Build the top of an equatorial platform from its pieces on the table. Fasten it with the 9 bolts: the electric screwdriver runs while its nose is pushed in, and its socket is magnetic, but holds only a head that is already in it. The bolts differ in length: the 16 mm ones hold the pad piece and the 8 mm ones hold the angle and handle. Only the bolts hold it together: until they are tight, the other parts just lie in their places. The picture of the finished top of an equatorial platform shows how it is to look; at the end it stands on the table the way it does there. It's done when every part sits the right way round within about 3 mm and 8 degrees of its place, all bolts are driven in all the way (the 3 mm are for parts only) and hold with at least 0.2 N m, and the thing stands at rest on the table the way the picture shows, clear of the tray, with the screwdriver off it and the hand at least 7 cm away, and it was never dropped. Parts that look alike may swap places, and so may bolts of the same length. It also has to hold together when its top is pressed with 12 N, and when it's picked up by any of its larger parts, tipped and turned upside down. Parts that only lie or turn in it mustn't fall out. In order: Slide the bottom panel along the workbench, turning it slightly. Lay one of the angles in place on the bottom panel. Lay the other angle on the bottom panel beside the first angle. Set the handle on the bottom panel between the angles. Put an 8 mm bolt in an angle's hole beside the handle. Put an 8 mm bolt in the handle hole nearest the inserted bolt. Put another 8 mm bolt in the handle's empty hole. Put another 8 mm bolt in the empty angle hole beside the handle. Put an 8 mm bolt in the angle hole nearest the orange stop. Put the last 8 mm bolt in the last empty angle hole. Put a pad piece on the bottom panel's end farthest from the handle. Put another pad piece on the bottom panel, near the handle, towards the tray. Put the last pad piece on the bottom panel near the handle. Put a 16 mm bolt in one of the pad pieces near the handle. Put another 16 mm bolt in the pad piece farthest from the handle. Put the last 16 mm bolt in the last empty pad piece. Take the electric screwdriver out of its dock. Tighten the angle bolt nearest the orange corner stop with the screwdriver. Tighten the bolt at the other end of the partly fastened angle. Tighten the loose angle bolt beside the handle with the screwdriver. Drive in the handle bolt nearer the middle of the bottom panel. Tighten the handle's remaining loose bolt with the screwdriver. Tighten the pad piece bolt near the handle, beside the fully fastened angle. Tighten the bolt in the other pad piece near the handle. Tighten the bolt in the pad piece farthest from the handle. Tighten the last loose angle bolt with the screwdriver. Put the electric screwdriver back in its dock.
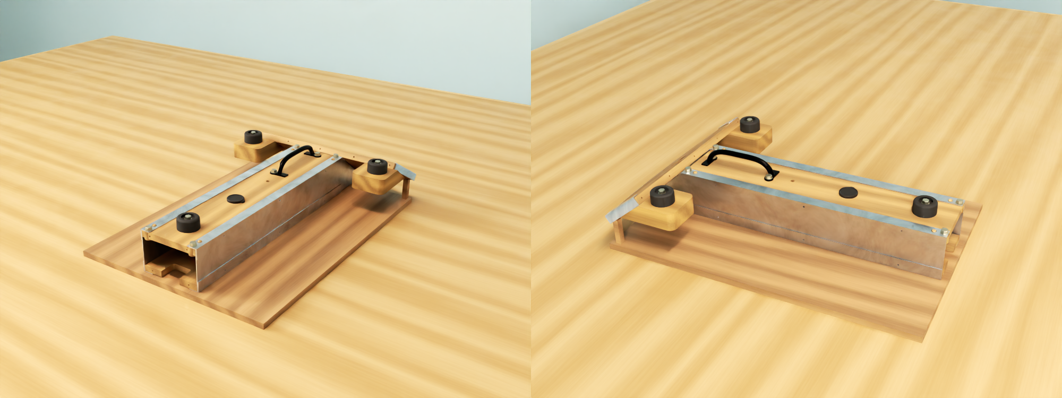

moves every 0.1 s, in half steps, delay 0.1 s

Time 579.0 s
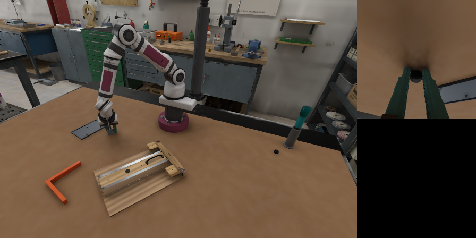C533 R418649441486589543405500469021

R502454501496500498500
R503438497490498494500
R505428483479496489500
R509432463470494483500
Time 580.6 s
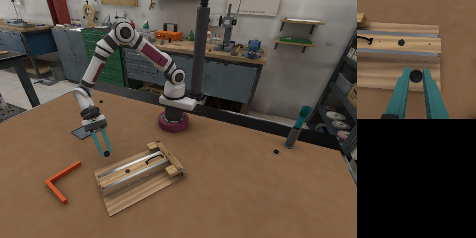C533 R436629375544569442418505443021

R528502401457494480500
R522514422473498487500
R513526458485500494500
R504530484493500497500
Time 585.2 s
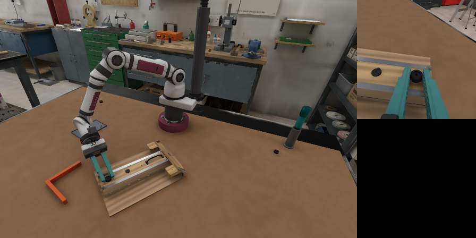C533 R442637355555543428421499439021

hold
hold
hold
hold
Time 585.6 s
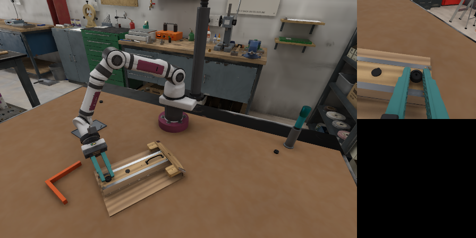C533 R442637355555543428421499439021

hold
hold
hold
hold
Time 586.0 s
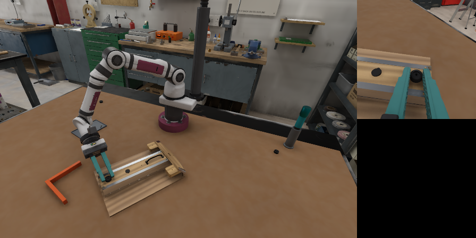C533 R442637355555543428421499439021

hold
hold
hold
hold
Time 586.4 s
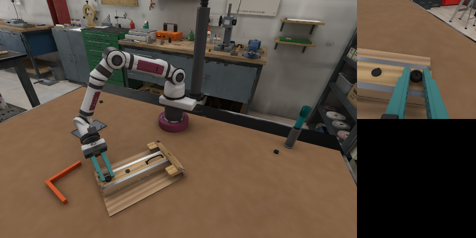C533 R442637355555543428421499439021

hold
hold
hold
hold
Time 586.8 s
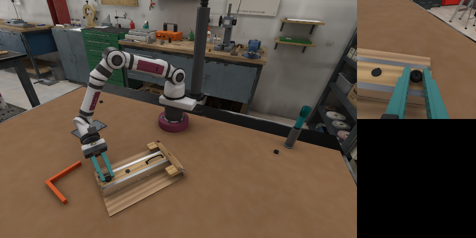C533 R442637355555543428421499439021

hold
hold
hold
hold
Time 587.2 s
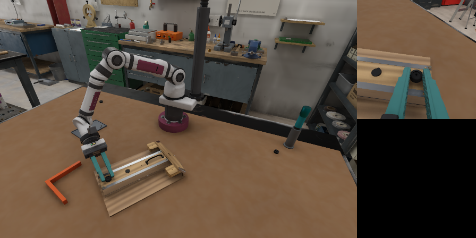C533 R442637355555543428421499439021

hold
hold
hold
hold
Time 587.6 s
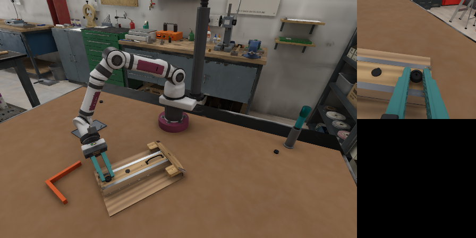C533 R442637355555543428421499439021

hold
hold
hold
hold
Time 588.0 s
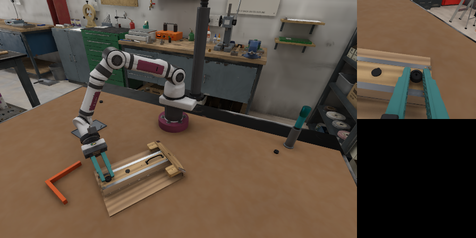C533 R442637355555543428421499439021

hold
hold
hold
hold
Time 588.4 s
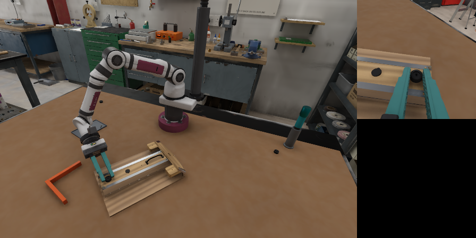C533 R442637355555543428421499439021

R500502500500500500515
R500502500500500500508
hold
hold
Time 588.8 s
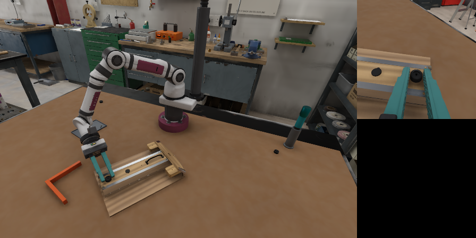C533 R442637355555543428421499439029

hold
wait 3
R500496500
R498488499
R497476503
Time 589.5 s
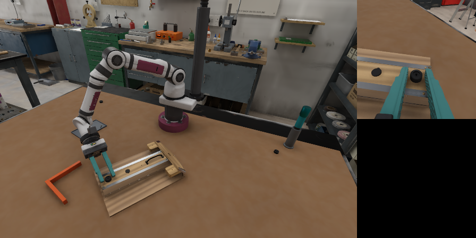C533 R442636355555543428421499439029

R496462509499498502500
R491460527498494504505
R482472558496486505500
R471486585495476507500
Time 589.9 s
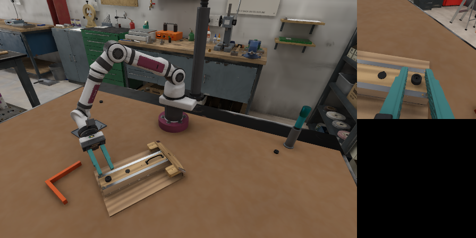C533 R441629359556544429422497437034

R463492597492464510497
R459494602490454513500
R457496608489446517500
R455498611488442519507
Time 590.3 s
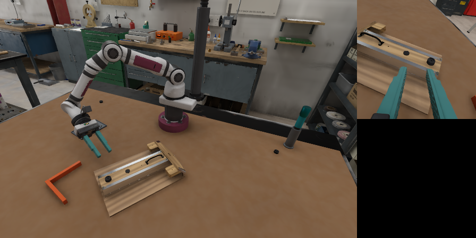C533 R434627376567544440438488422034

R456500614485438520500
R457500612485438520500
R456500605488440519500
R458500600488442519500
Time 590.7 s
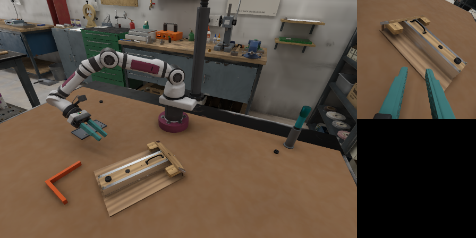C533 R424626401580551469482471406031

R463500599489444517500
R465502600489444517500
R459504604488442519500
R454504609487438521500
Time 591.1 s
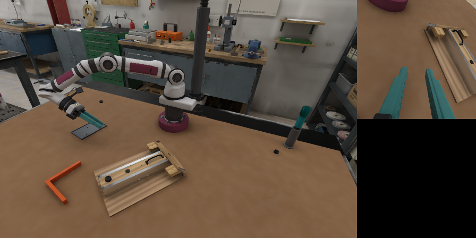C533 R417626422580560495522463410031

R454504611487438521500
R455504611487436521500
R456506614487436521500
R456506616487438521500
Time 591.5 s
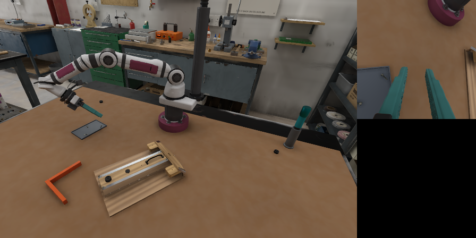C533 R408627445567571520562460433031

R452504614487438521500
R450500614487438521500
R455496613489438521500
R459494609489440521500
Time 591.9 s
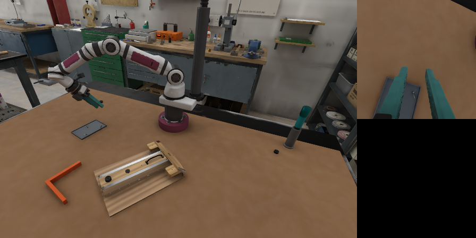C533 R399627469545582536589465469031

R457496603487440521500
R454500600487442521500
R456504601487442521500
R458506600487442521500
